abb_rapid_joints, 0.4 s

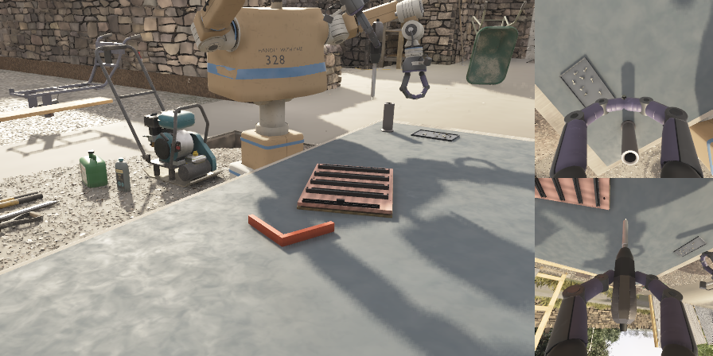R joints 128 9 -94 65 -71 23 21, 530 -42 1115, 38 40 -83, -72 69 0, 22, tips 0 -19 145, 0 20 145. L joints 124 53 -115 118 -74 7 -132, 401 330 902, 20 -5 -98, -26 -97 0, 0, tips 0 7 129, 0 -6 130. Torso joints 416. Base. Camera 1458 -1085 1196, -76 56 -33, 59 81 0
T_ROB_R: MoveAbsJ [128.0,9.3,-94.4,65.5,-70.9,22.8,20.9], vmax, fine, tool0;
T_ROB_R: g_MoveTo 22.1;
T_ROB_R: Set_thumb [0.0,-18.5,145.4];
T_ROB_R: Set_index [0.0,20.2,145.5];
T_ROB_L: MoveAbsJ [124.2,53.3,-115.4,118.0,-73.5,7.1,-131.7], vmax, fine, tool0;
T_ROB_L: g_MoveTo 0.0;
T_ROB_L: Set_thumb [0.0,7.1,129.4];
T_ROB_L: Set_index [0.0,-5.8,130.3];
Set_torso [416.1];
Set_base [0.0,0.0,0.0];

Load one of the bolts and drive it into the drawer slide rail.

T_ROB_R: MoveAbsJ [128.1,9.2,-94.3,65.5,-71.0,22.8,21.0], vmax, fine, tool0;
T_ROB_R: g_MoveTo 7.1;
T_ROB_R: Set_thumb [0.0,12.7,129.3];
T_ROB_R: Set_index [0.0,-24.9,116.4];
T_ROB_L: MoveAbsJ [124.2,53.5,-115.4,118.1,-73.5,7.1,-131.8], vmax, fine, tool0;
T_ROB_L: g_MoveTo 0.5;
T_ROB_L: Set_thumb [0.0,4.2,127.9];
T_ROB_L: Set_index [0.0,0.5,126.2];
Set_base [62.3,-105.9,6.7];
